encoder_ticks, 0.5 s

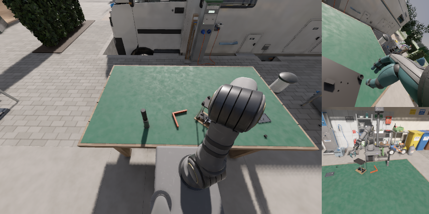R joints -21 15 -58 118 -13 20 38, 414 -277 259, 1 -3 -100, 50 -87 3, 28, tips 13 19 105, 20 60 106, 6 59 105. Torso joints 584. Base. Head 1 55. Camera 12 160 786, 58 1 -82, 2 -100 0
1812,2219,1386,3385,1898,2275,2484,28,13,19,105,20,60,106,6,59,105,584,0,0,2048,2060,2673

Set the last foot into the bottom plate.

1816,2220,1389,3384,1900,2274,2482,28,13,19,105,20,60,106,6,59,105,584,-4,-42,2048,2060,2673
